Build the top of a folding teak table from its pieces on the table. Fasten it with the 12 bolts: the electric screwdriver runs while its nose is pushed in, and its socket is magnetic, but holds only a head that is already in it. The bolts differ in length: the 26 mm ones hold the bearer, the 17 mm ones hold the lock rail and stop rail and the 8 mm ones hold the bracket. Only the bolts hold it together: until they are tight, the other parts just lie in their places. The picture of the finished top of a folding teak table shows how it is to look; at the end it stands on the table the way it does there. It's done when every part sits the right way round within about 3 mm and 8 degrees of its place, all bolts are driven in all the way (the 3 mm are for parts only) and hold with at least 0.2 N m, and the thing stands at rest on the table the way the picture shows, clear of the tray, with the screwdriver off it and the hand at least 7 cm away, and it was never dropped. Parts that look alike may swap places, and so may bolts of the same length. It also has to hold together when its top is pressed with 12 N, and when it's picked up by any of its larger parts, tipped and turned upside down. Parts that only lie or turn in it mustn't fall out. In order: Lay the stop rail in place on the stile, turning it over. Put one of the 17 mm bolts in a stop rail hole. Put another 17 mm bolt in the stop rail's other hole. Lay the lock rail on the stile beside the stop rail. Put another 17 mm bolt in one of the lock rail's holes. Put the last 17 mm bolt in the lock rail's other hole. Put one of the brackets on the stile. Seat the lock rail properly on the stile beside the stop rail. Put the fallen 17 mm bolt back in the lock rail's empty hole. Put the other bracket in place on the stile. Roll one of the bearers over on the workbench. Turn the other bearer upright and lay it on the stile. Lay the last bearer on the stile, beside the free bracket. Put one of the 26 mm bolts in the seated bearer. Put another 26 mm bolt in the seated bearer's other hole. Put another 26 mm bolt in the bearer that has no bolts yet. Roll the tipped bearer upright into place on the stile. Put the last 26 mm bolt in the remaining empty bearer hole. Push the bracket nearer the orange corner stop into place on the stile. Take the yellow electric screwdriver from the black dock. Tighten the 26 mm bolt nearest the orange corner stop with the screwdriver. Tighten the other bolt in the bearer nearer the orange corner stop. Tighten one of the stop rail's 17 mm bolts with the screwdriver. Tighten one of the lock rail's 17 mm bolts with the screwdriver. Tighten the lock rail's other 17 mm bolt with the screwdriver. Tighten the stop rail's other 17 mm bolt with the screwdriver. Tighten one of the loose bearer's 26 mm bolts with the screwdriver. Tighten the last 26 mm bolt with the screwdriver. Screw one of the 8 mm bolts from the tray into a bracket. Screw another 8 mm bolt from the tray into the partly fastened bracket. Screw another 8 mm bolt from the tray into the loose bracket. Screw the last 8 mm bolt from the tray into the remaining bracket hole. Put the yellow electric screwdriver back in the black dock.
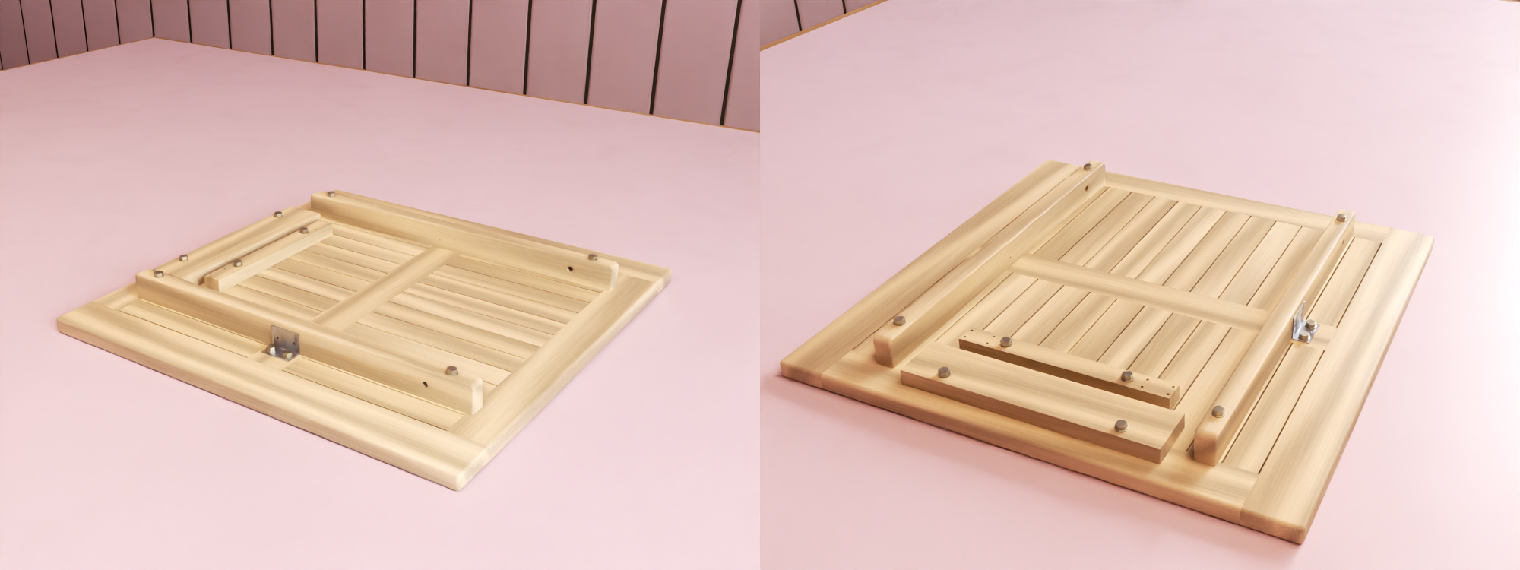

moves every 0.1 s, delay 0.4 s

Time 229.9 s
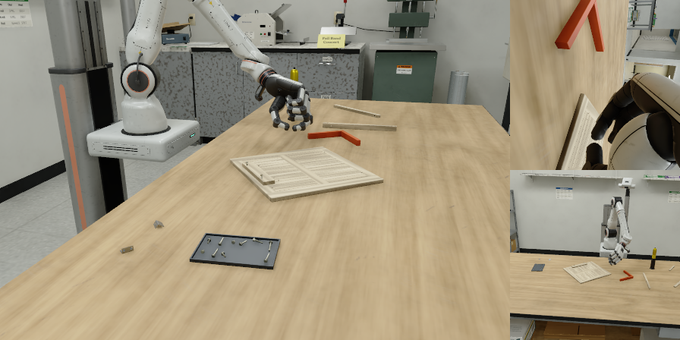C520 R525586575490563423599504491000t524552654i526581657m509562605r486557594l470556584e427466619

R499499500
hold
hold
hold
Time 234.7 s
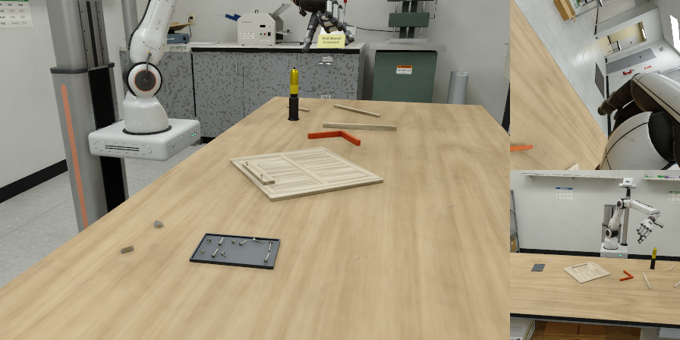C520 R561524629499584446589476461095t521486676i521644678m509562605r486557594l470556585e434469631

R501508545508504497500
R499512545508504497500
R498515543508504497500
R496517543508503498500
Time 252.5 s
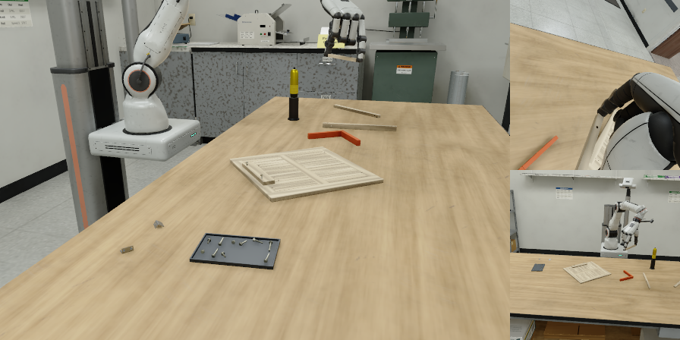C520 R568531599494600501552504415088t521492677i521640678m509562600r486558589l470556580e447474620

R478509456
R477511457499502500500
R476512459500503499500
R475514460
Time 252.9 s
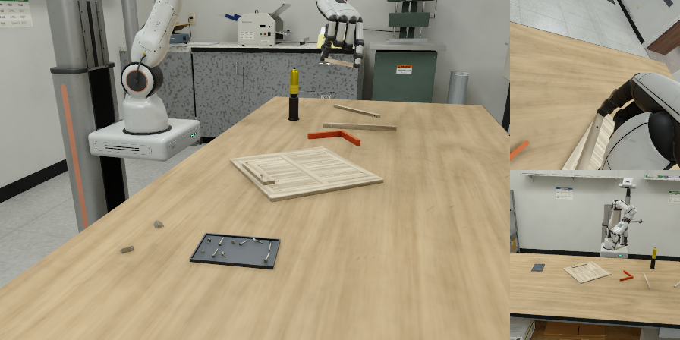C520 R562533582494600501550504413088t521492677i521640678m509562600r486558589l470556580e441471614

R473515462499502499500
R473517464499503500500
R472519465499503500500
R470521466499502499500
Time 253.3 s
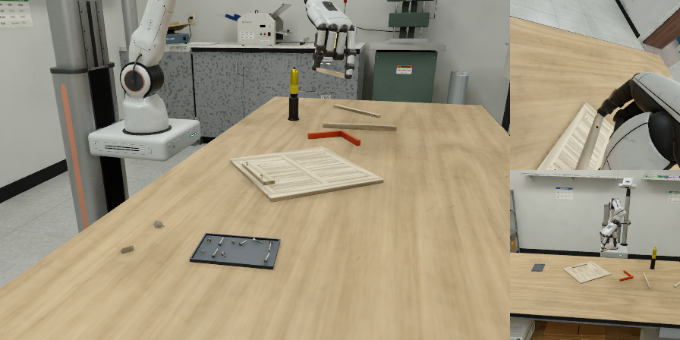C520 R552539560495600503546505412088t521492677i521640678m509562600r486558589l470556580e434468610

R469522468499502499500
R470524470499503499500
R471527472499503499500
R470529474499502499500
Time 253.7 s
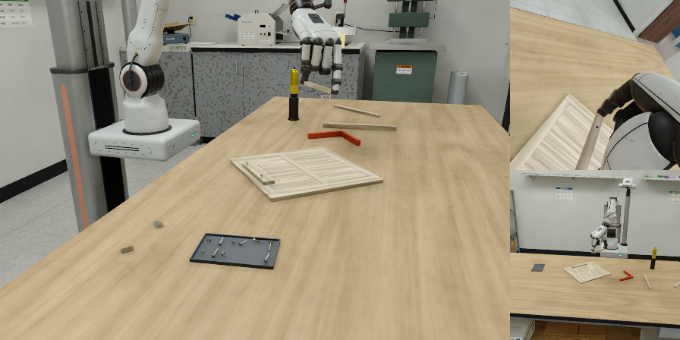C520 R540547544495600503544504410088t521492677i521640678m509562600r486558589l470556580e428467608

R470531477499502499500
R471533479499503499500
R472535480
R473536482499502500500
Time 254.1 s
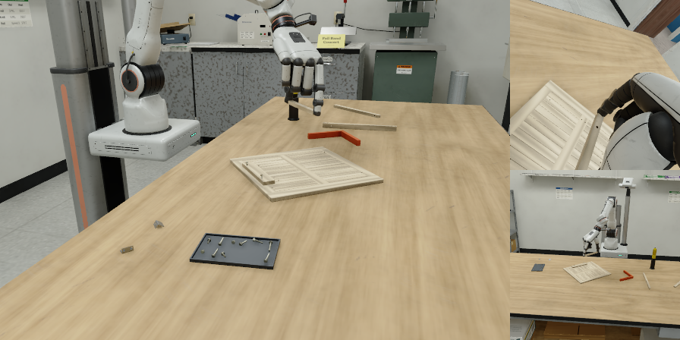C520 R529557532497600503541504409088t521492677i521640678m509562600r486558589l470556580e424466606

R477535486499502499500
R481533489499502499500
R486527492
R491521495
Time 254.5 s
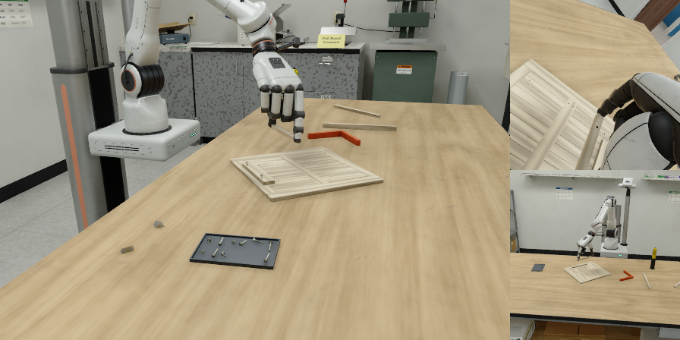C520 R516571522499600503538503408088t521492677i521640678m509562600r486558589l470556580e422466604

R496514498
R499507499
R499502500
R499500501499500500500
